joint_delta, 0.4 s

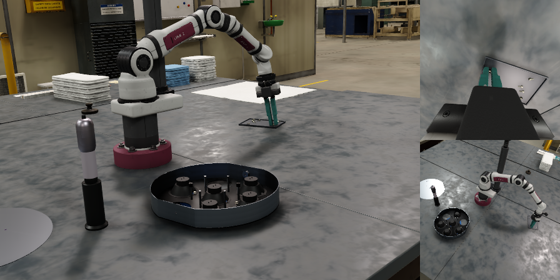R joints -90 63 63 -25 58 140, 32 544 17, 13 7 -99, -85 -50 -15, 6. Camera 1169 -741 435, -73 63 -27, 66 75 -5

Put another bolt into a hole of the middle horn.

R500489510502497480499
